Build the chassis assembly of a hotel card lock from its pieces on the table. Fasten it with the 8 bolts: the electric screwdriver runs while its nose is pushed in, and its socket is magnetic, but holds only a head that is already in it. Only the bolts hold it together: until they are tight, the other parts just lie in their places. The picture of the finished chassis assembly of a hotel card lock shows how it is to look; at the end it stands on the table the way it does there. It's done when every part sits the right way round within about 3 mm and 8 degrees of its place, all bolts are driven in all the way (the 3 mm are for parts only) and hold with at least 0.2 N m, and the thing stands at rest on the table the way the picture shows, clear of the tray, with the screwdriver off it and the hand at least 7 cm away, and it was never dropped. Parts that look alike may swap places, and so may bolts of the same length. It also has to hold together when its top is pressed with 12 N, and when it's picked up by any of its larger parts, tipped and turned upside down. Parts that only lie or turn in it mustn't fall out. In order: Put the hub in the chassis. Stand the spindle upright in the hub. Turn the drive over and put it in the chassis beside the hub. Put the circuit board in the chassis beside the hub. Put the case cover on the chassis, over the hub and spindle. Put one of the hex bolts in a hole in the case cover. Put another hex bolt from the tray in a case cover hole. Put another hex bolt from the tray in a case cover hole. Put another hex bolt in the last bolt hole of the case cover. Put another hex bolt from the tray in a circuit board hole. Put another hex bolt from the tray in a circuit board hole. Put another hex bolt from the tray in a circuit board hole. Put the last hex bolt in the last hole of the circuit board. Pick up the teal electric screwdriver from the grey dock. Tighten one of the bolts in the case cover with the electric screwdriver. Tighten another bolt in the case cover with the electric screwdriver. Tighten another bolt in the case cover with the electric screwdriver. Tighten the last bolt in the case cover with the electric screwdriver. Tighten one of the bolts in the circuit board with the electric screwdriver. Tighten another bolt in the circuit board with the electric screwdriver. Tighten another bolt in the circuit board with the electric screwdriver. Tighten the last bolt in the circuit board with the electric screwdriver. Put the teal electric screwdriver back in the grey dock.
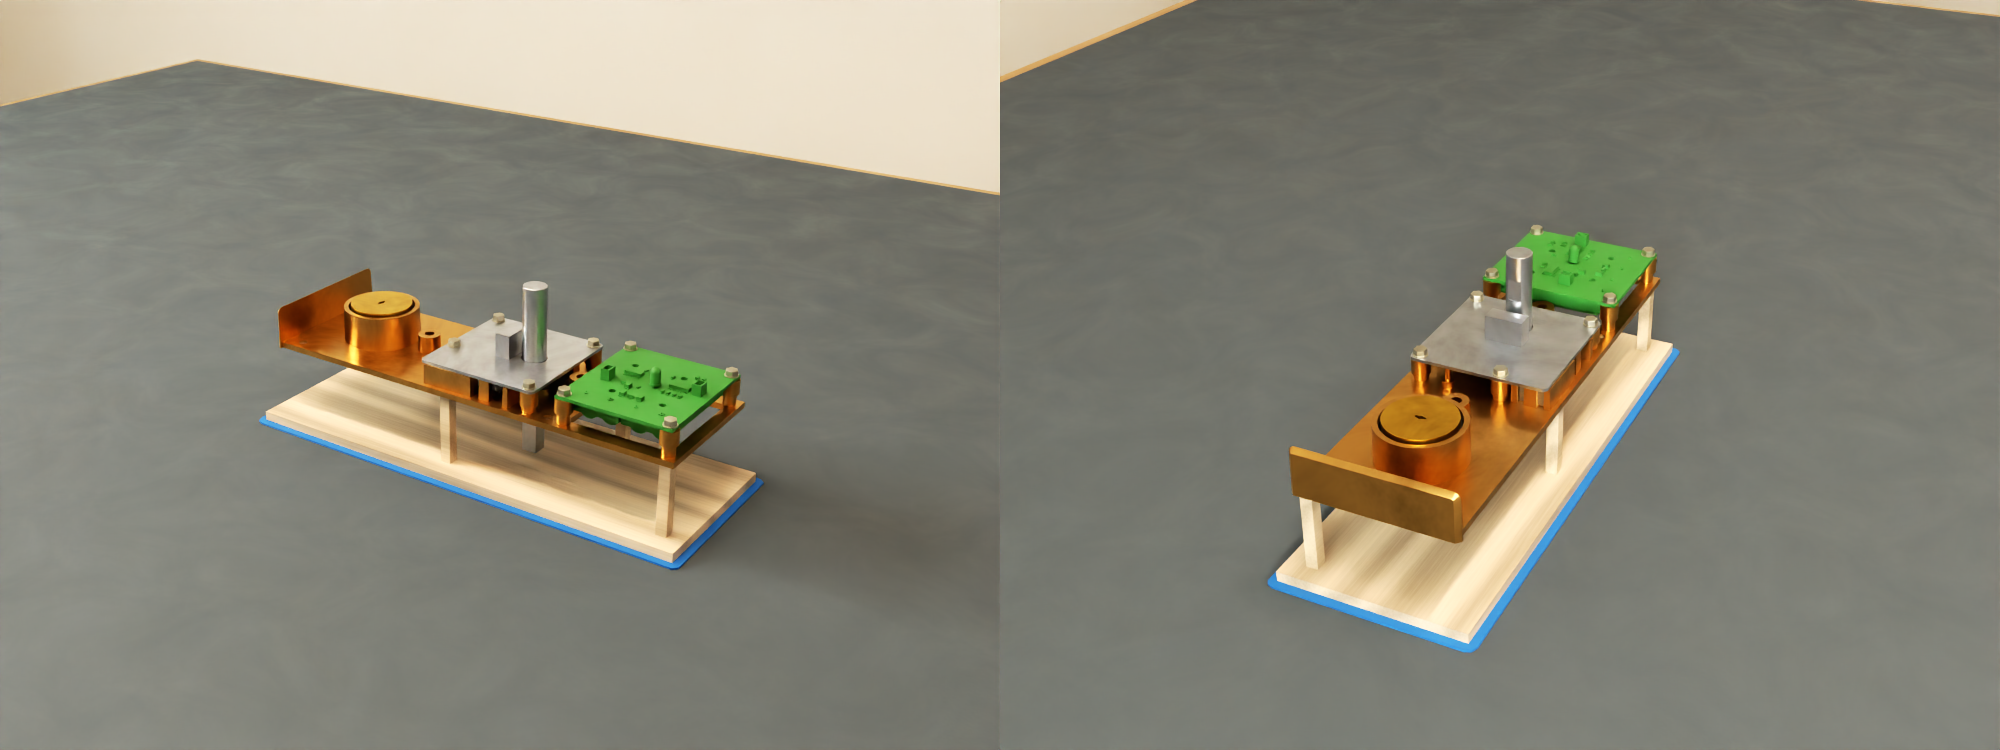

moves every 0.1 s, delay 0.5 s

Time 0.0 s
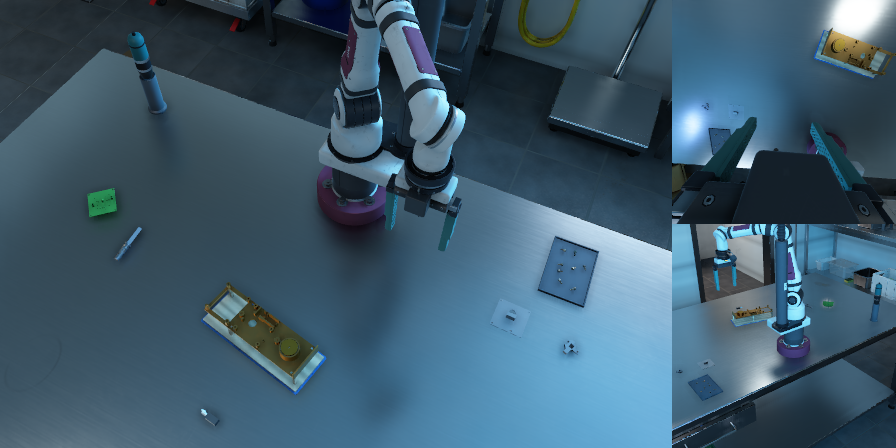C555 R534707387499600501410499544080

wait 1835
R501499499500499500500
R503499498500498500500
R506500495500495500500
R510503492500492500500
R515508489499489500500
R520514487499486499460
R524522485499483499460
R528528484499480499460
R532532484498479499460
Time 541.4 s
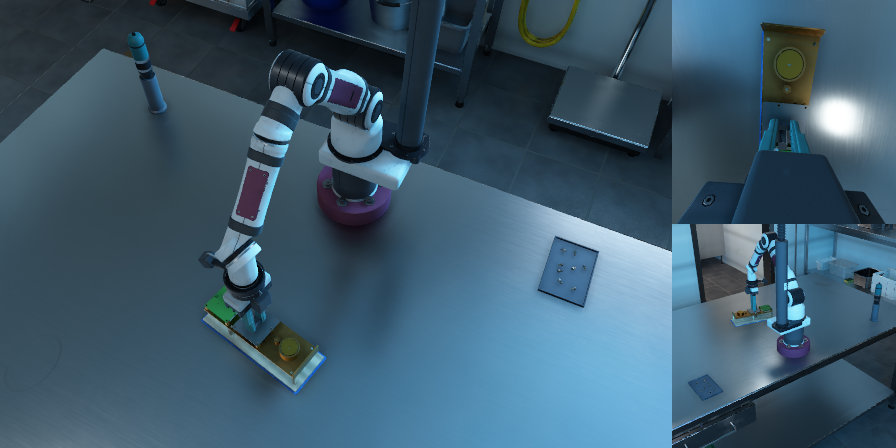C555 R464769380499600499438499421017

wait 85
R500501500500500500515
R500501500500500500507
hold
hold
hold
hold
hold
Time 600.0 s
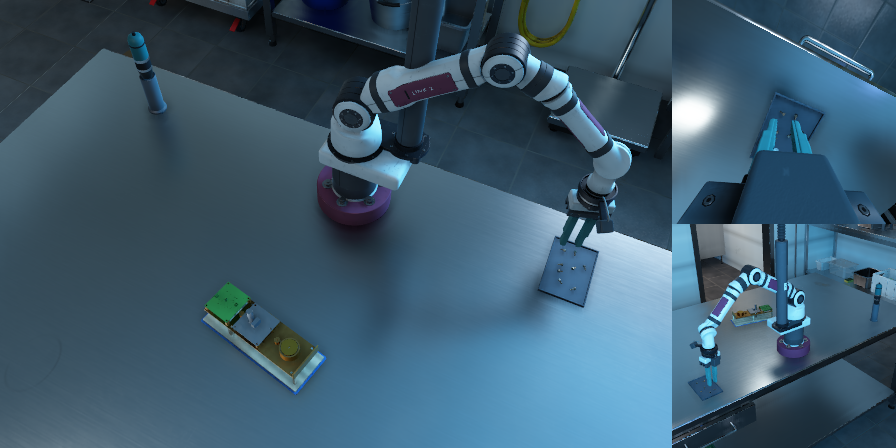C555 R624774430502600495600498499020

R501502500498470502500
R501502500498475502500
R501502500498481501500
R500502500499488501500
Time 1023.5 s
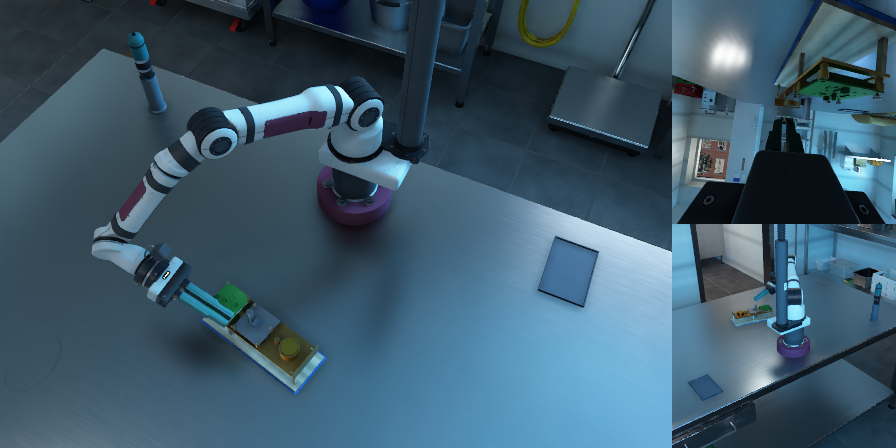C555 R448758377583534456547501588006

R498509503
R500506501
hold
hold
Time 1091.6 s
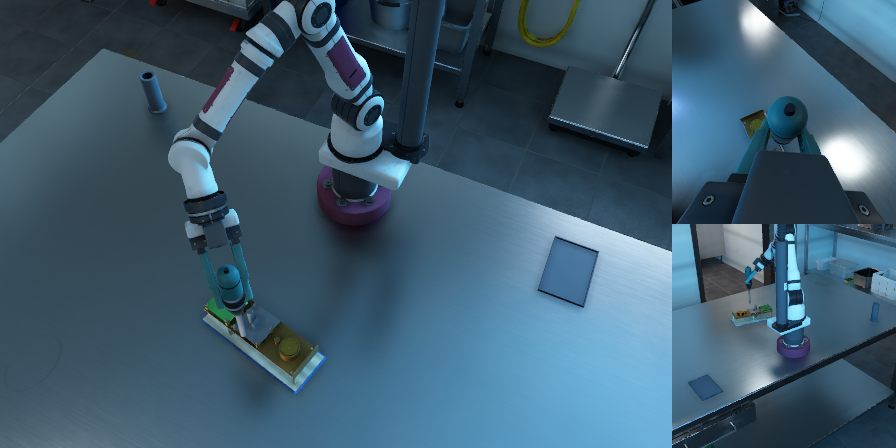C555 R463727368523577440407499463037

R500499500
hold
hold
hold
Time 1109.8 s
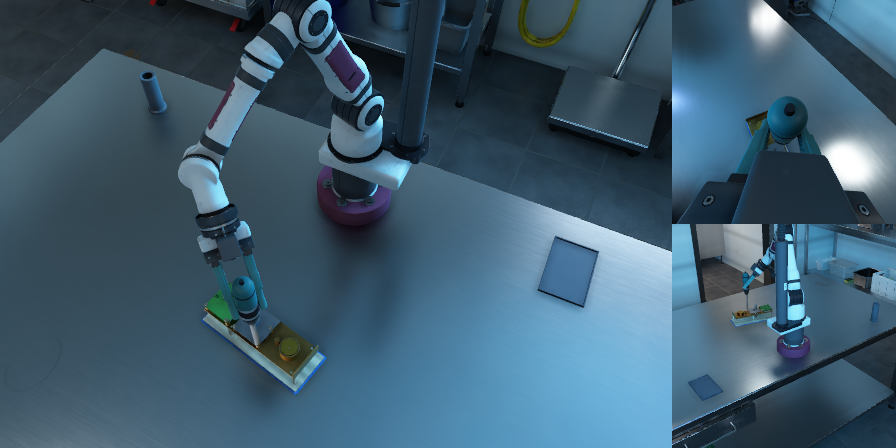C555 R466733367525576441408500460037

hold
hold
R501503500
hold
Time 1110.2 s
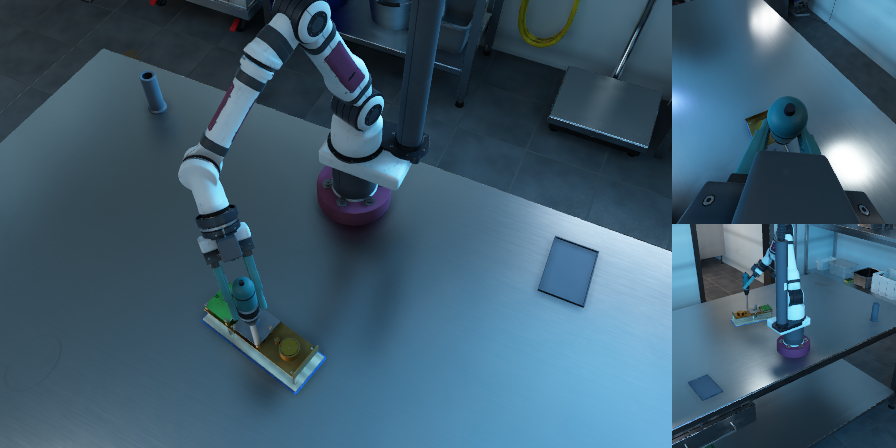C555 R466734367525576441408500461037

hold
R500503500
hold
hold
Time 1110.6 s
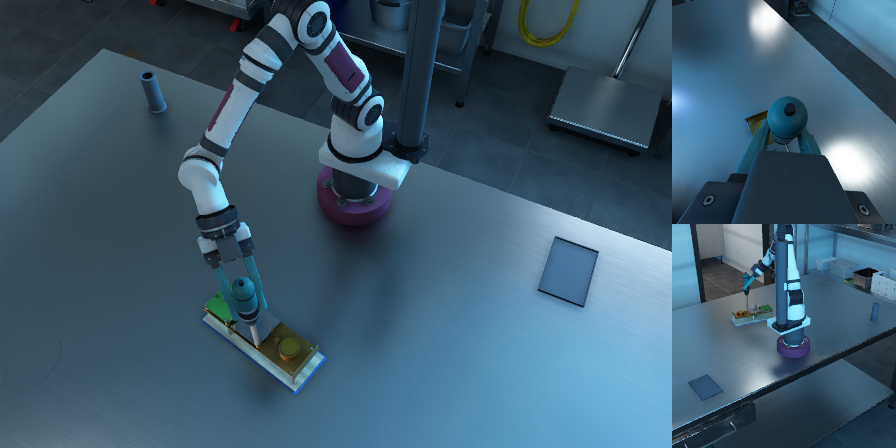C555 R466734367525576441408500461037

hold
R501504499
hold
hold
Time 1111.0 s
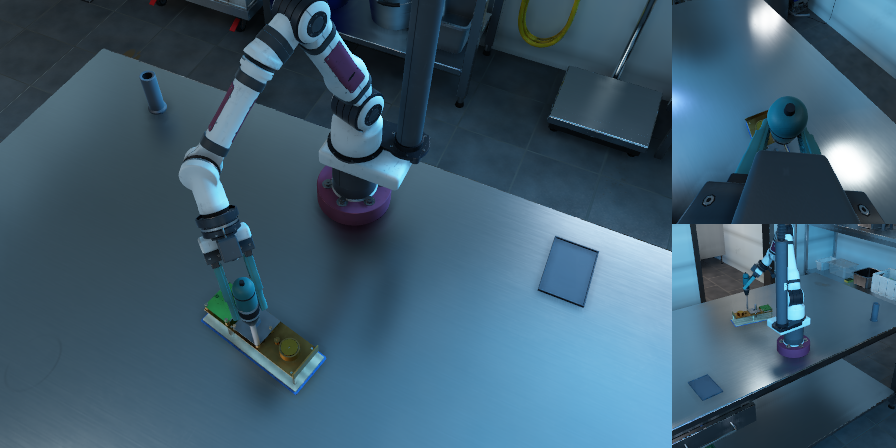C555 R466734367525576441408500460037

R500503500
hold
hold
hold
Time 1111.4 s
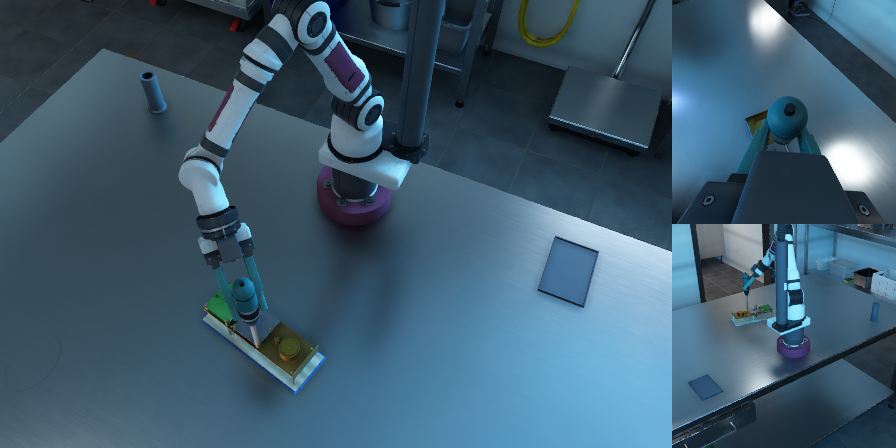C555 R466734367525577441408500461037

hold
hold
hold
hold
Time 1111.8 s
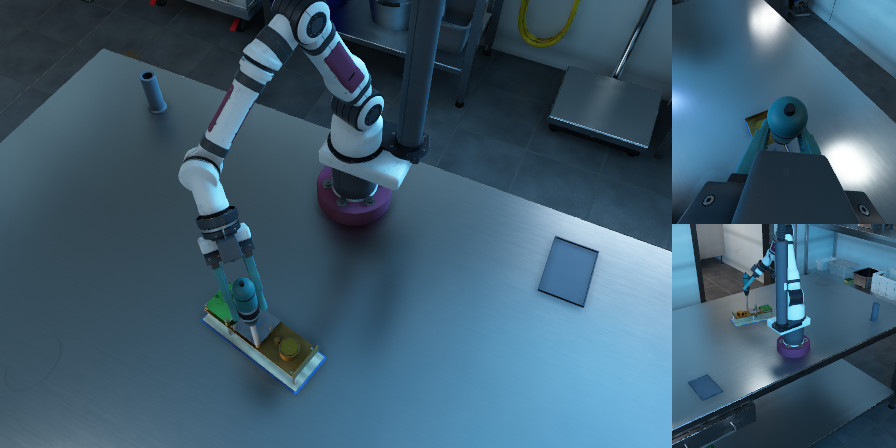C555 R466735367525576441408500461037

hold
hold
R500503499
hold
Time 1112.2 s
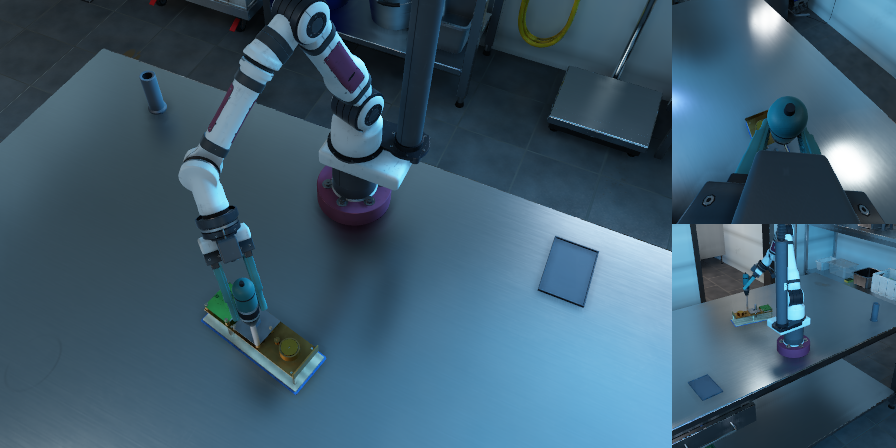C555 R466735367525576441408500461037

R501503500
R501503500
hold
hold
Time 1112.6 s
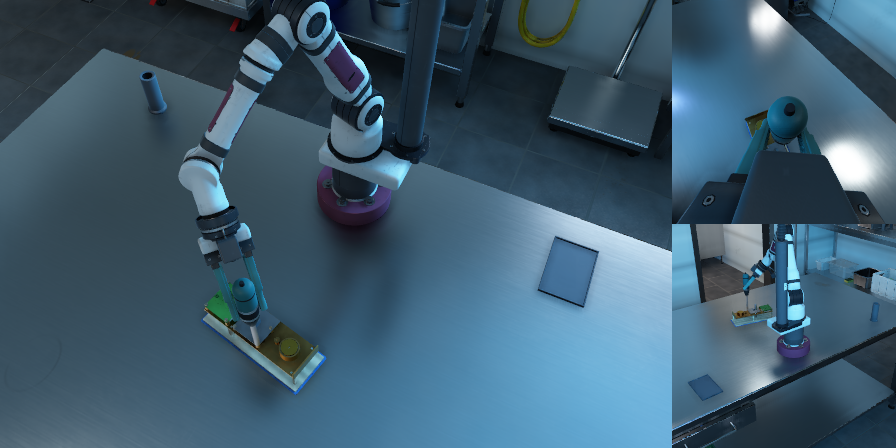C555 R466735367526577441408500461037

R500504500
hold
hold
hold
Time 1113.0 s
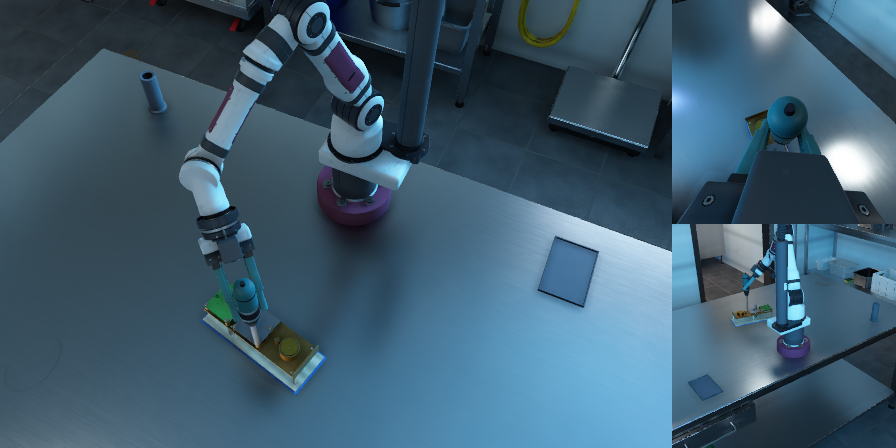C555 R466735367526576441408500460037

hold
hold
hold
hold
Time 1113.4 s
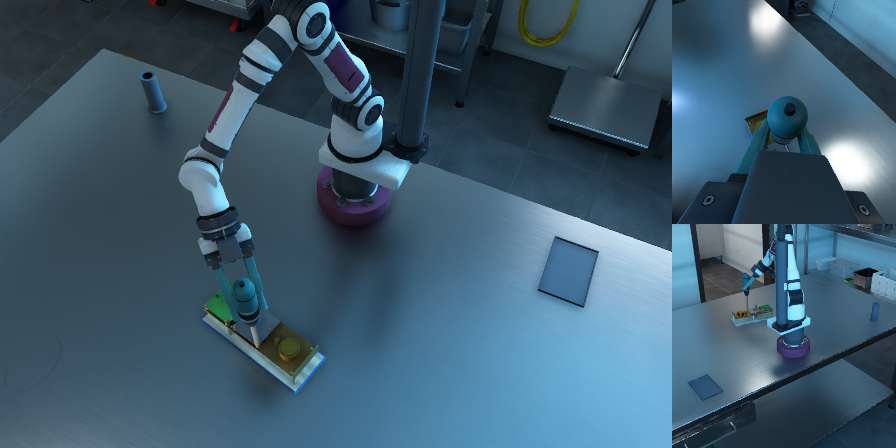C555 R466735367525576441408500460037

hold
hold
hold
hold
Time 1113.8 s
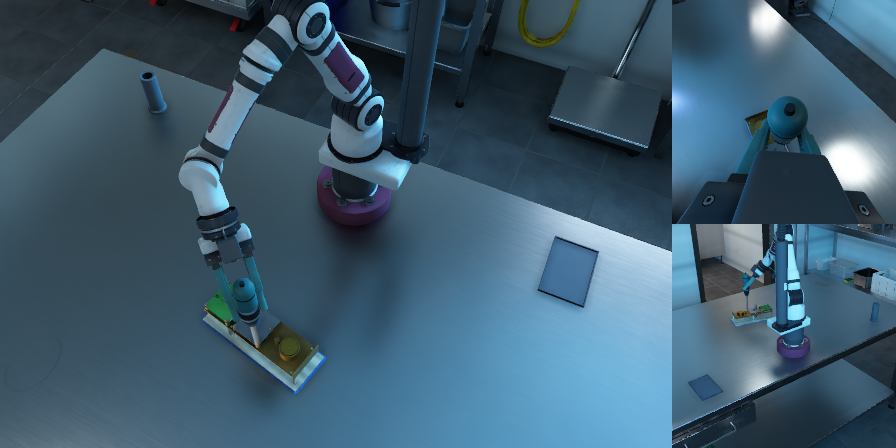C555 R466735367525576441408500460037

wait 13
R501502500
R500500499
R500498499
R500495500
R500491500
R499485501
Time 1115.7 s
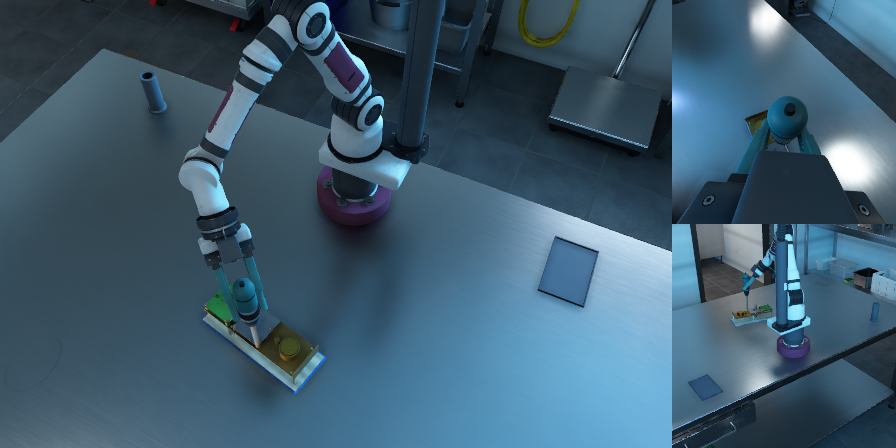C555 R466735367525576441408500460037

R499477503
R500474507
R499475512
R498480517
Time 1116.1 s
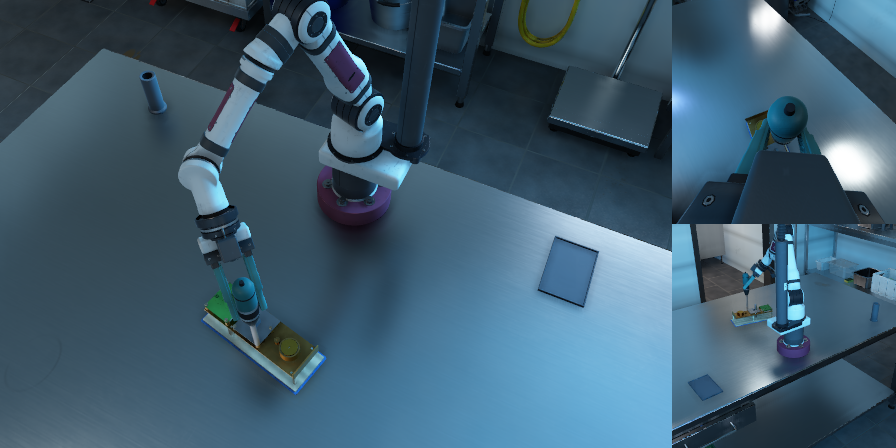C555 R466734367525576441408500460037

R498486523
R498491526
R499498527501500500500
R499505525
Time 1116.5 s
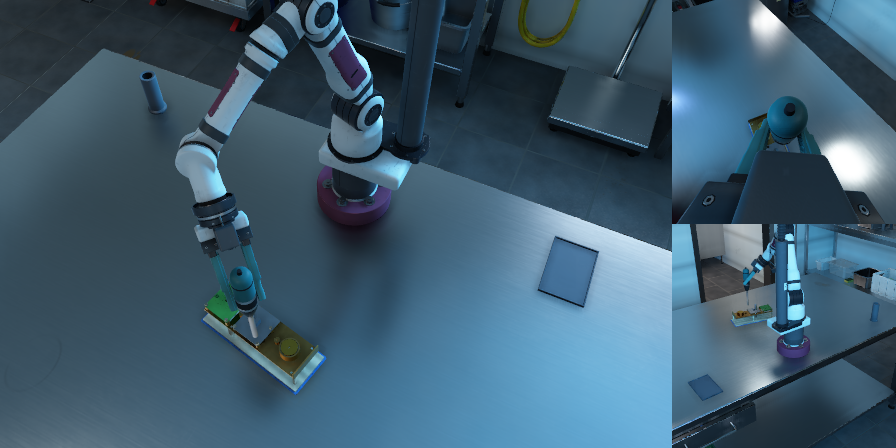C555 R466725369525577441408500461037

R498511520
R498515515
R499517509
R500515505
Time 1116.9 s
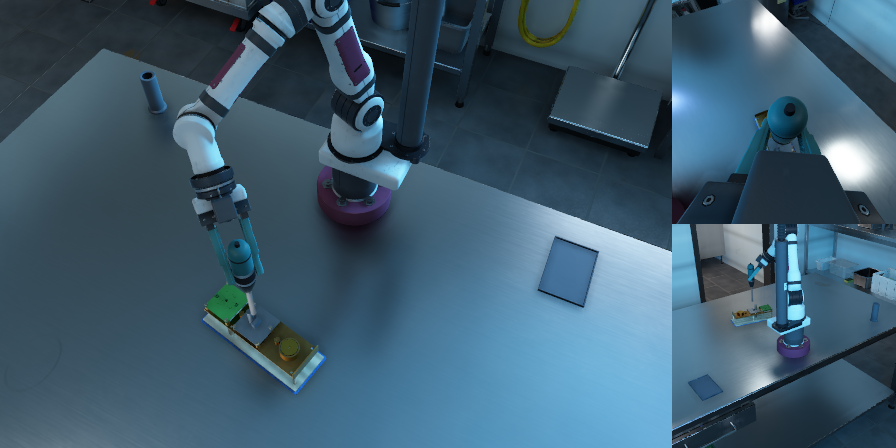C555 R465719379525576440408499461037

R500511503
R499507502
R499503501
hold
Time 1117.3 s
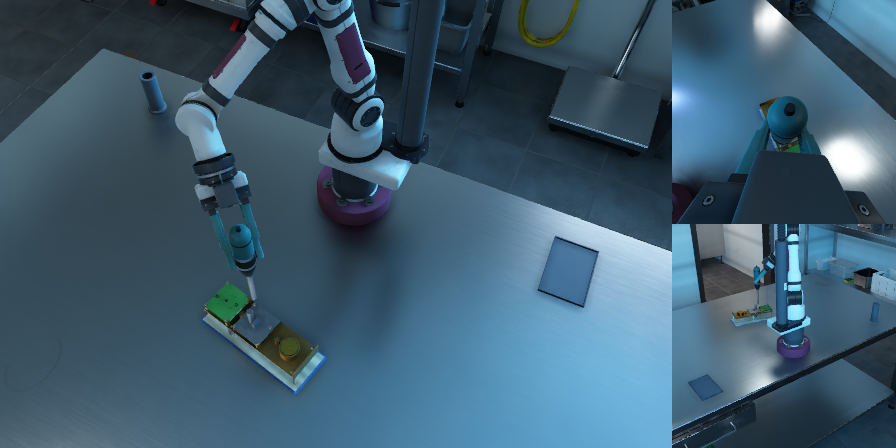C555 R465725386525577441408500461037

R500499500
hold
hold
hold
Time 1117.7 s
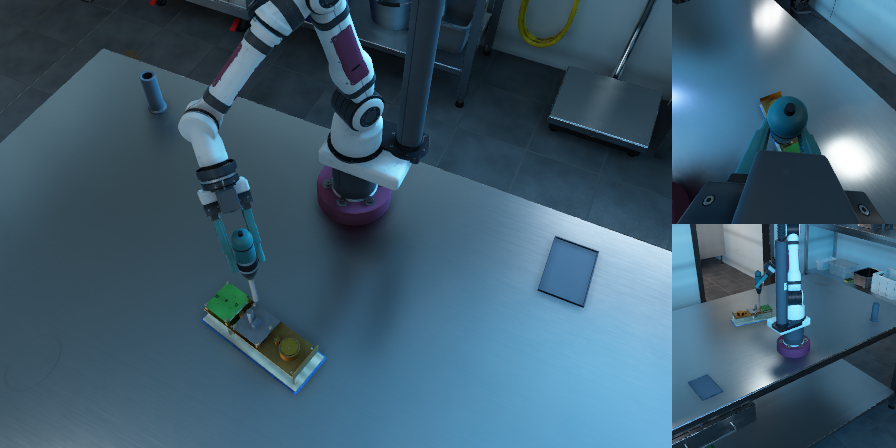C555 R464729387525577441408500461037

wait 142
R499500500
R497500500500500498500
R495501499501500496500
R493502499501500495500
R490503497501500493500
R488503497501500492500
R488504498501501492500
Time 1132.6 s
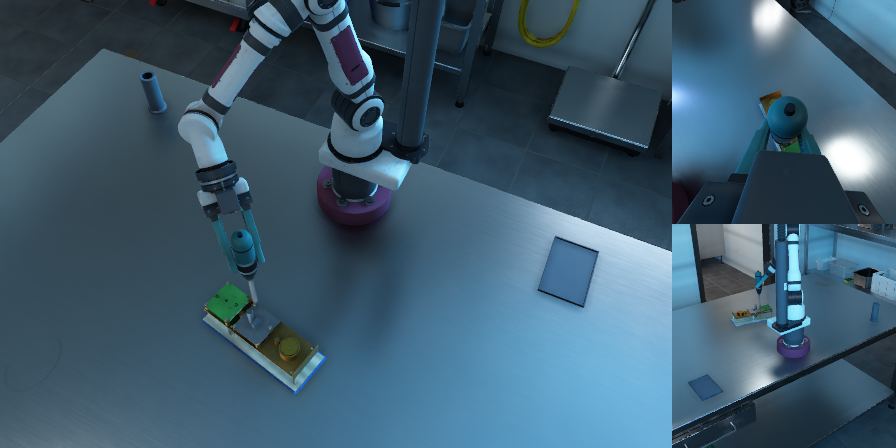C555 R464729387526577441408501461037

R490504499501501493500
R492503499501500494500
R494501499501500496500
hold
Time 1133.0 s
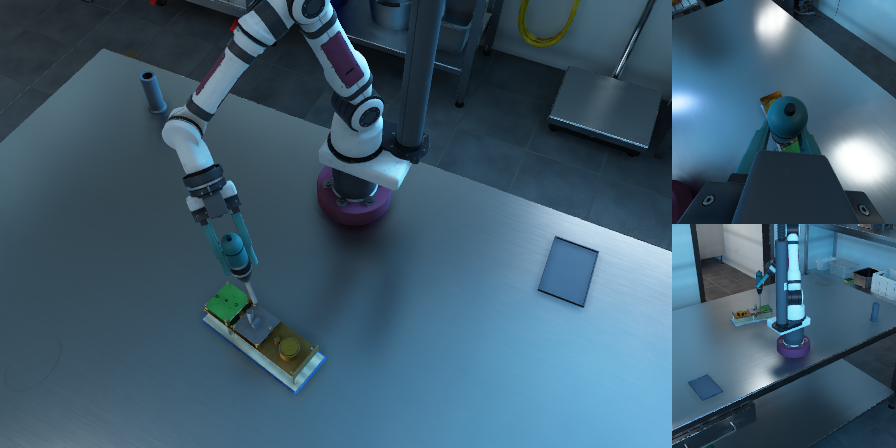C555 R460731386534575443409511460037

R499500500
hold
hold
hold
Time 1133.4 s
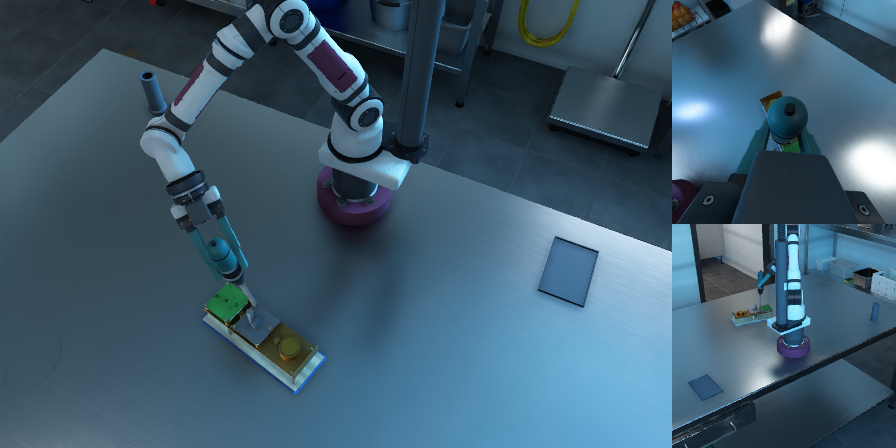C555 R456732386540573444410520461037

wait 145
R500500500
R501501500
R501502500
hold
R500501501
R500501501
R500502500
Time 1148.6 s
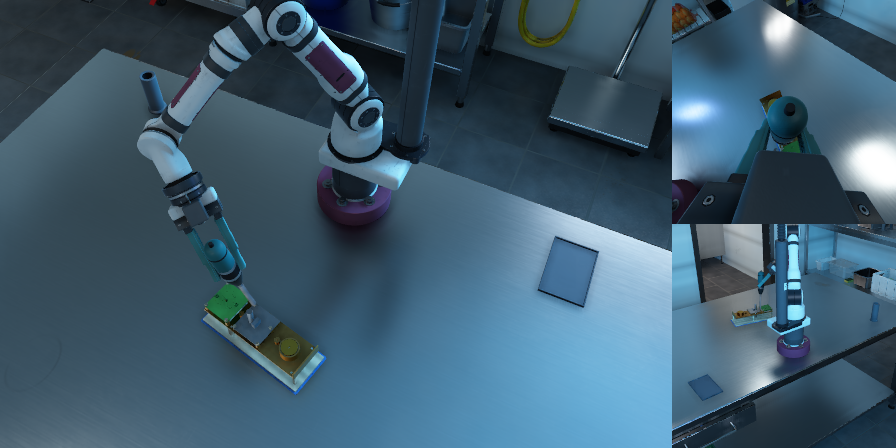C555 R456733386540573444410519461037

hold
R500502500
hold
hold
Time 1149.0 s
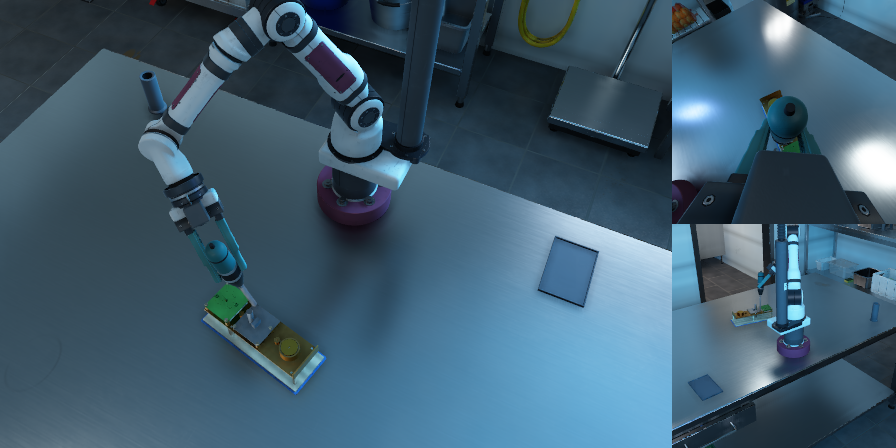C555 R456733386540573444410519461037

hold
hold
hold
hold
hold
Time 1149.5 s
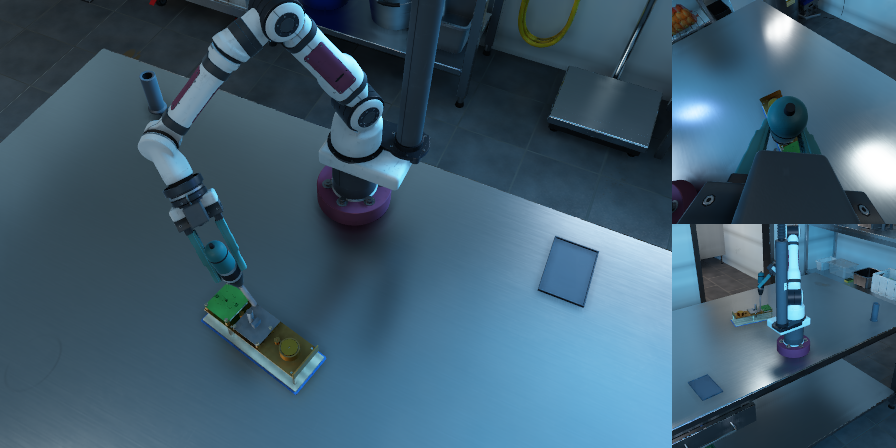C555 R456733386540573444410520461037

hold
R502501500500500502500
R505501501500500504500
R508501501499500506500
R510500502499499508500
R512500502498499509500
R512500502498500509500
R510500502499500508500
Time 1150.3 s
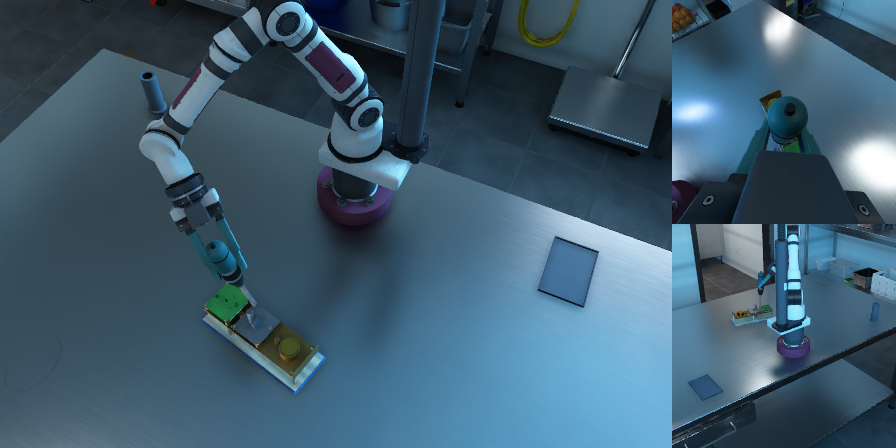C555 R458733386537574443409516461037

R508500502499499505500
R505501501499499503500
hold
hold
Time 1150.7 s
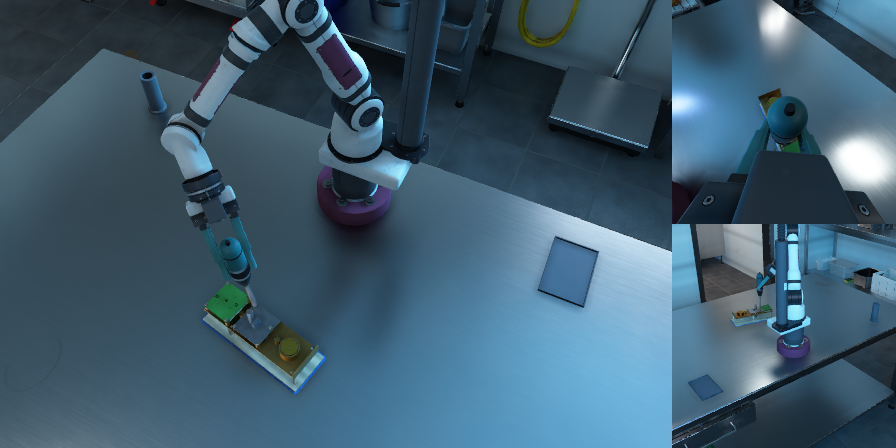C555 R462733387529576442408505461037

hold
hold
hold
hold
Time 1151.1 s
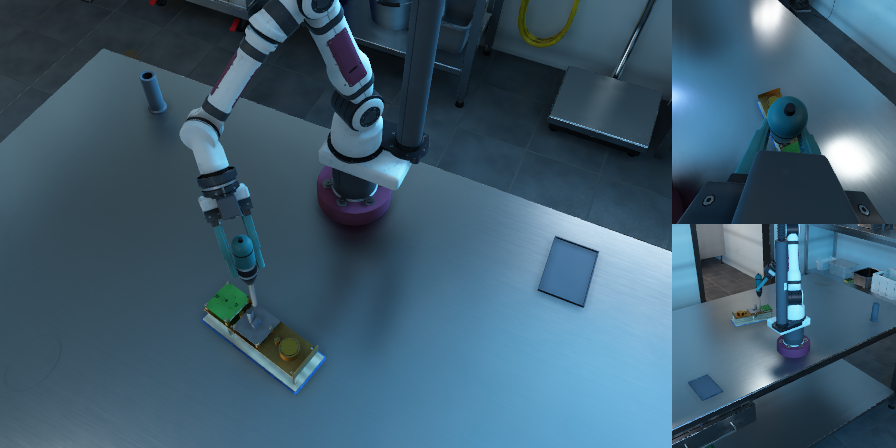C555 R464733387525577441408499461037

hold
hold
hold
hold
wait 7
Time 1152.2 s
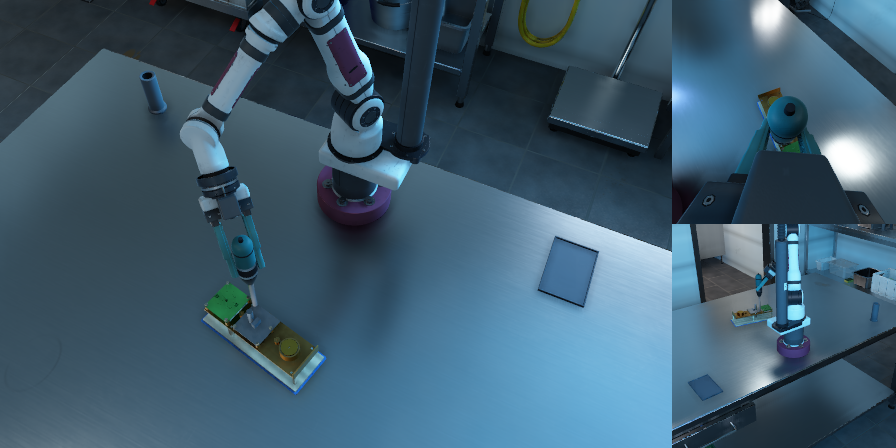C555 R464733387525577441408499461037

hold
R501502500
R501503500
R501504500
hold
R500503500
R500503500
hold
R501503499
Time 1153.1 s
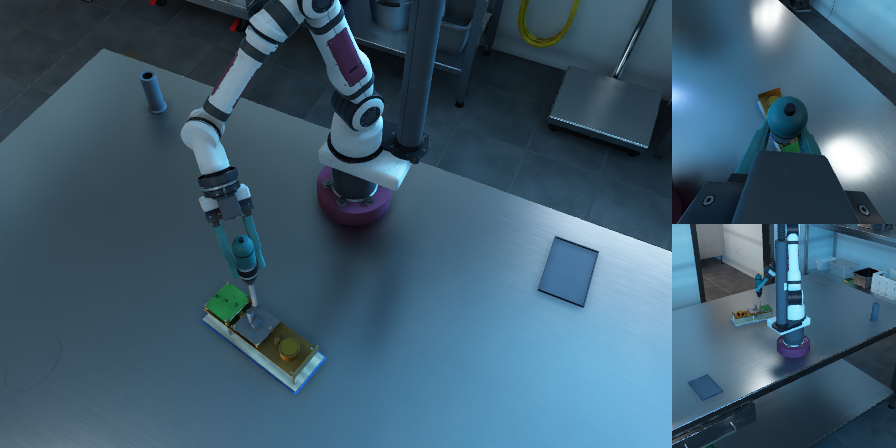C555 R464734387525577441408499461037

hold
R501503499500500500500
hold
hold
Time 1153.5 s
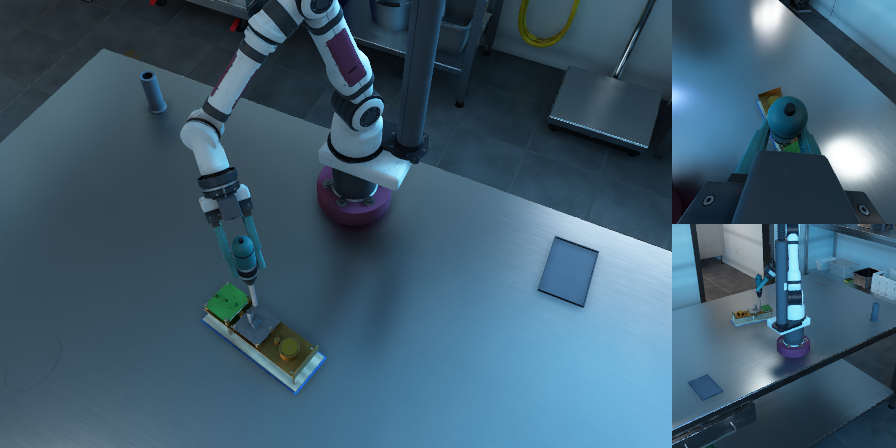C555 R464734387525577441408499461037

hold
R500502500
hold
R500503500
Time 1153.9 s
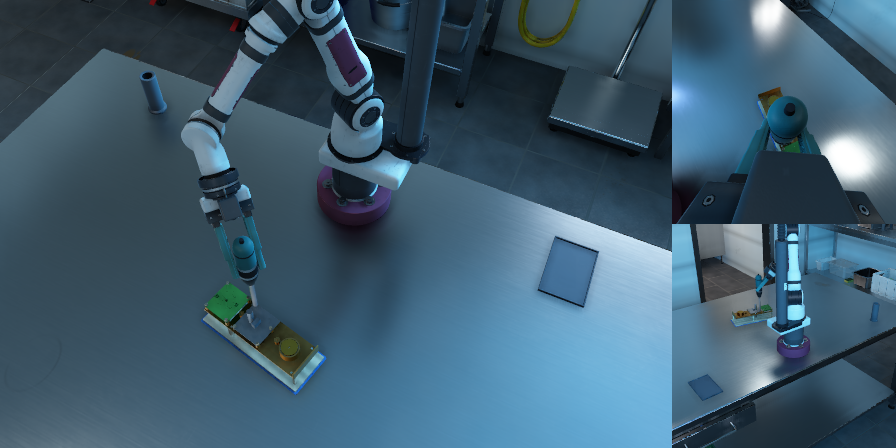C555 R464734387524577441408499461037

hold
hold
hold
hold
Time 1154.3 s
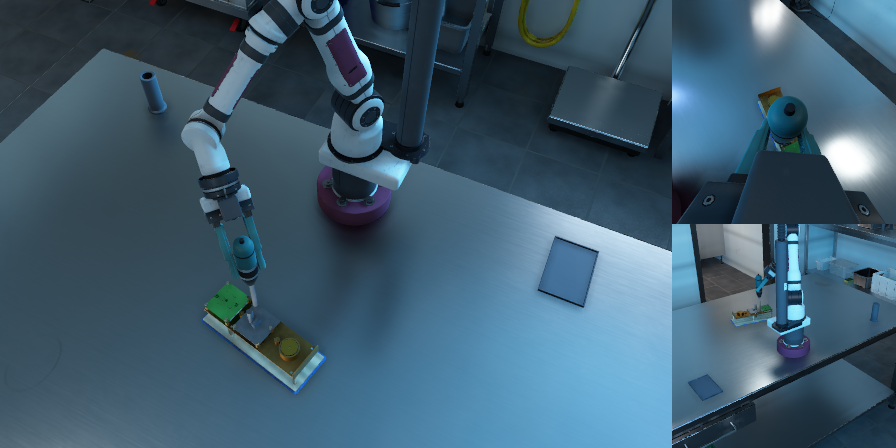C555 R464734387525577441408499461037

hold
hold
R500503499
hold
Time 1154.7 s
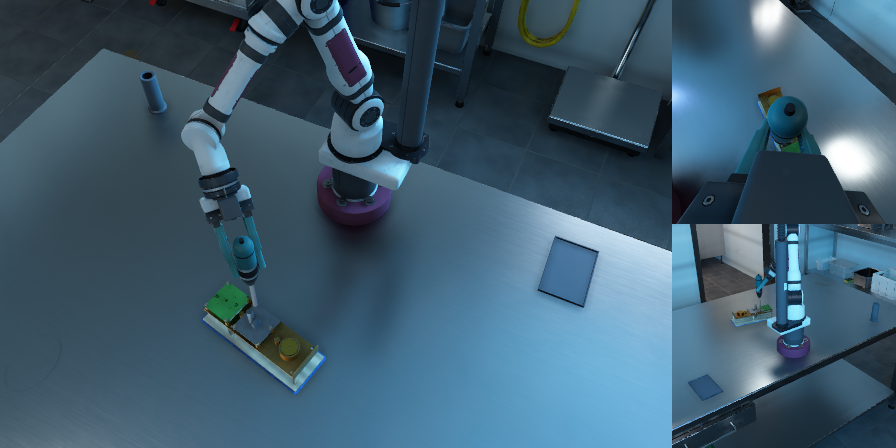C555 R464735388525577441408499461037

hold
hold
R501503500
hold
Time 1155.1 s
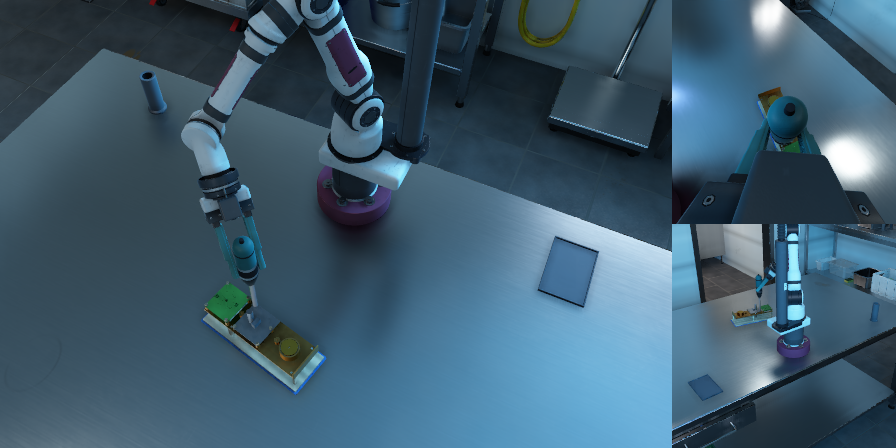C555 R464735387525577441408499461037

hold
hold
R500503499
hold
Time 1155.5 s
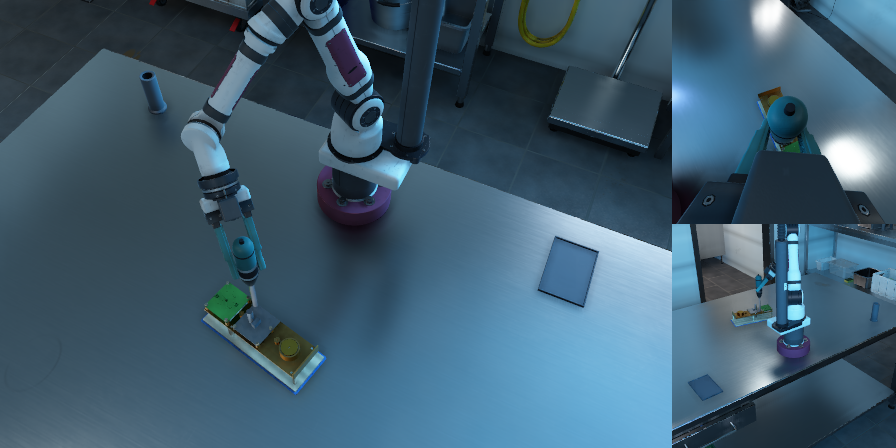C555 R464735388524577441408499461037

hold
hold
hold
hold
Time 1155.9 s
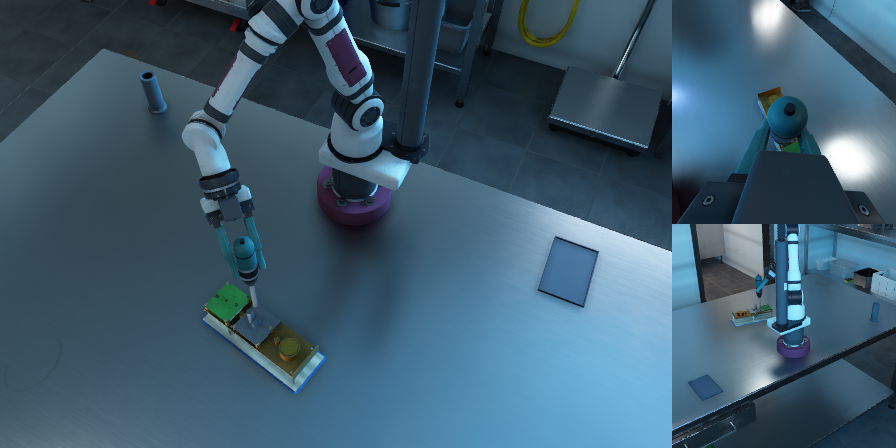C555 R464735387524577441408499461037

hold
hold
hold
hold
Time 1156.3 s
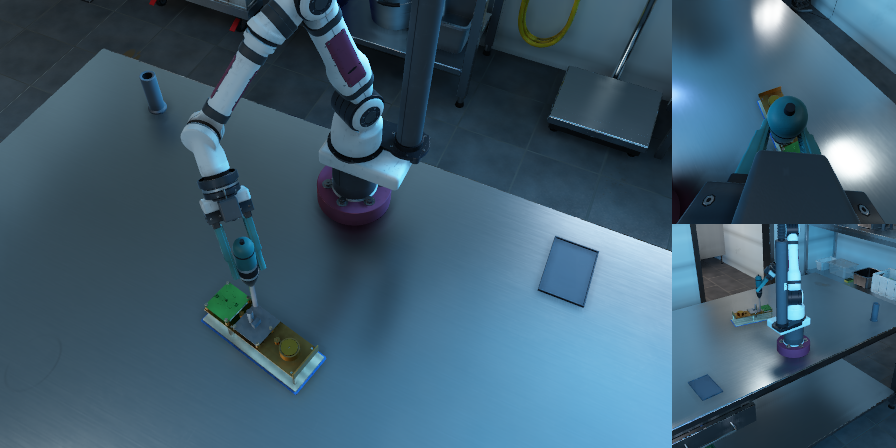C555 R464735387525577441408499460037

hold
hold
hold
hold
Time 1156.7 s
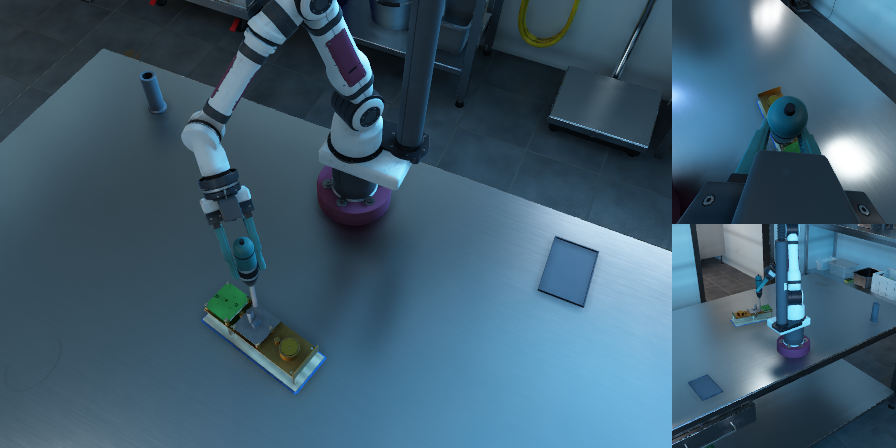C555 R464735387525577441408499461037

hold
hold
hold
hold
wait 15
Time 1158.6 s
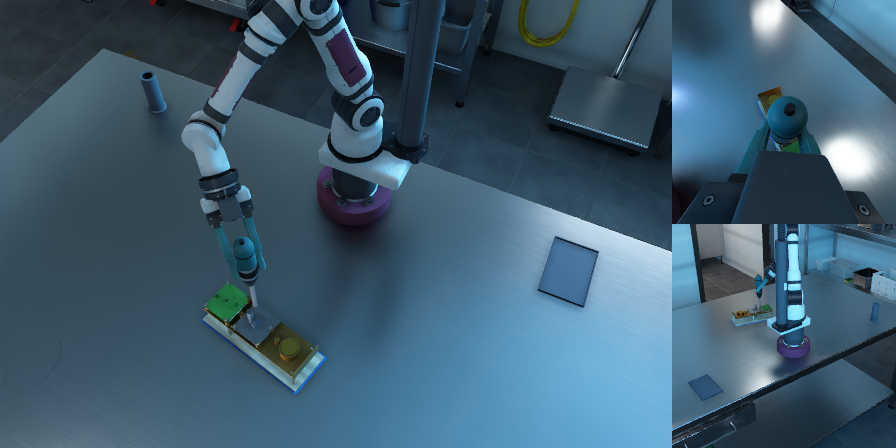C555 R464735387525577441408499461037

hold
hold
hold
hold
hold
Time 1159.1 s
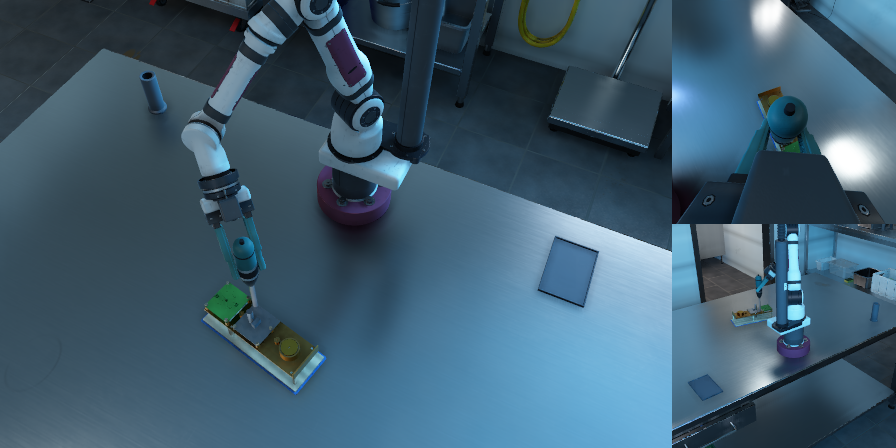C555 R464735387525577441408499461037

hold
hold
hold
hold
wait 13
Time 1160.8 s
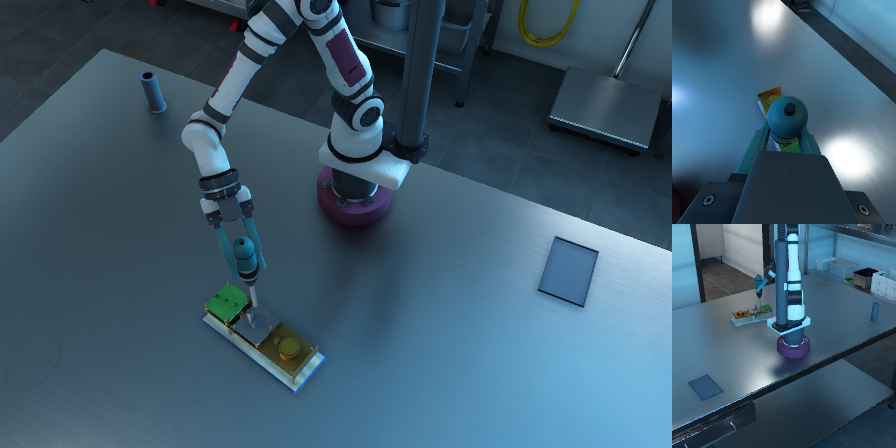C555 R464735387525577441408499461037

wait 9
R500501500
R500499500
R500497500
R500495500
R501492499
R502488496
R505488491
R510491485
R514495479
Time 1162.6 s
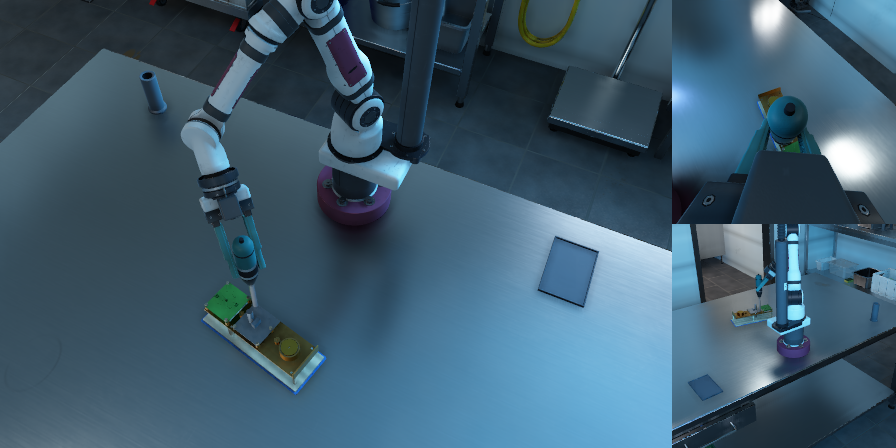C555 R464734388525577441408499461037

R514497477
R512498480
R509498486
R506499491
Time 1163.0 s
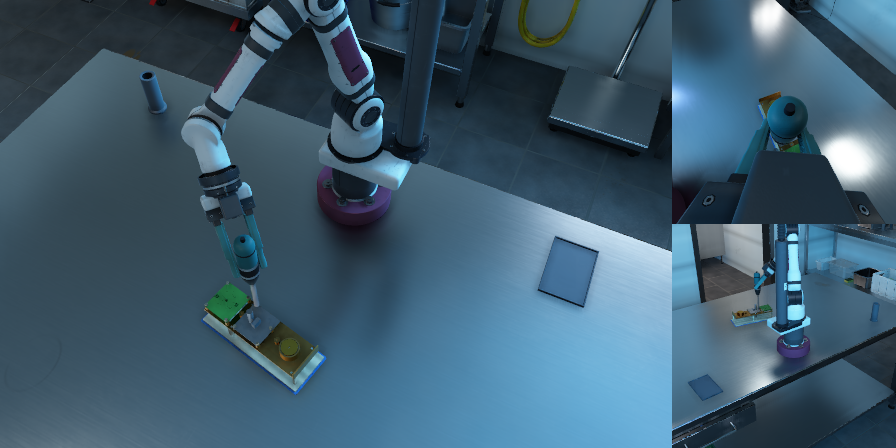C555 R466730384525577441408499461037

R503499496
R501499499
hold
R500499500
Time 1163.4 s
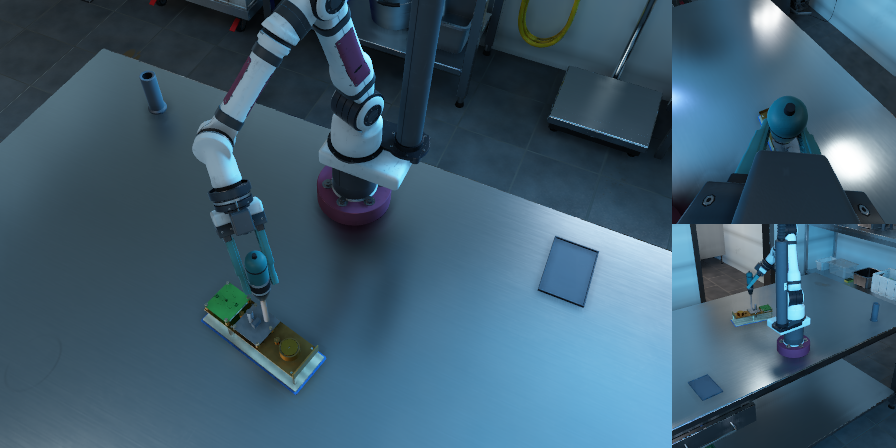C555 R472729375525577441408499461037

hold
hold
hold
hold
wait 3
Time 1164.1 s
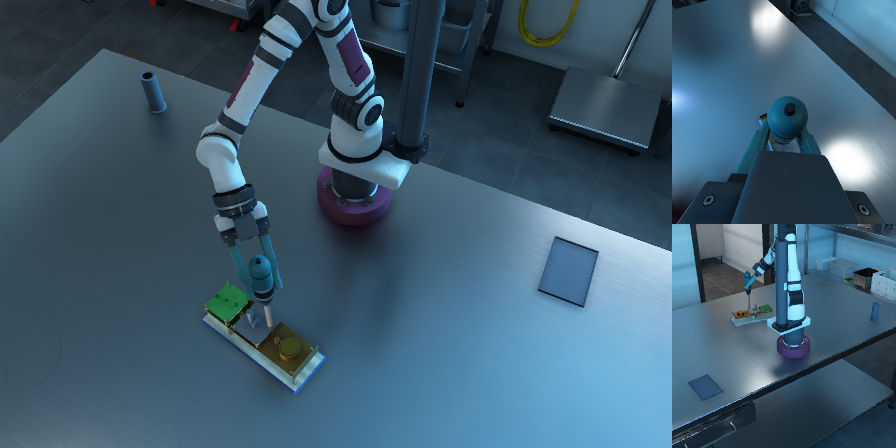C555 R473729375525577441408499461037

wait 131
R500501500
R500502500
R500505500
R500507500
R500506501
R500504501
R499503500
R499503500
R500504500
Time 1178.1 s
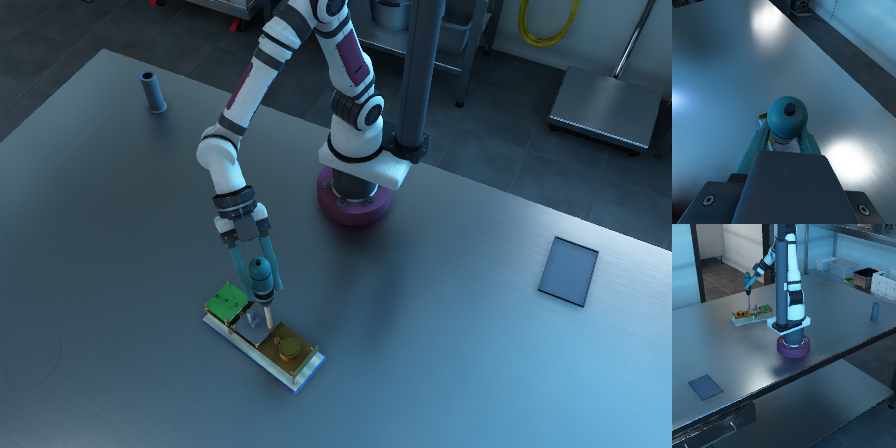C555 R472731375525577441408499461037

R501504500
R501504499
R501504500
R501504500
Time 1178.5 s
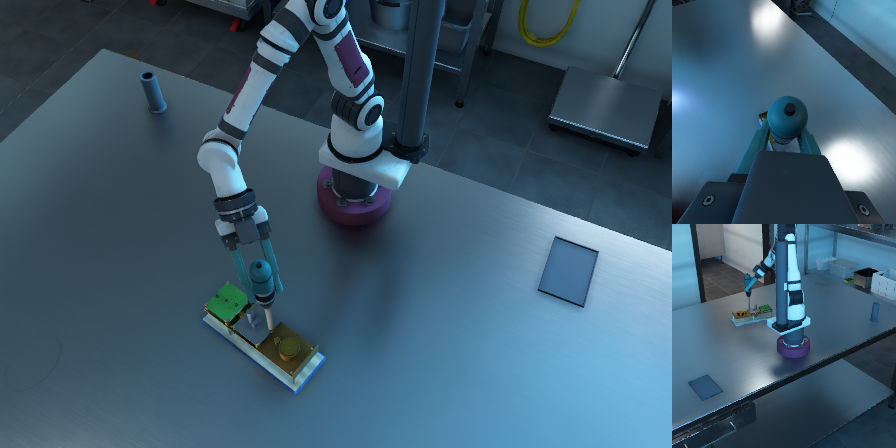C555 R472733375525577441408500461037

R501504500
hold
hold
hold
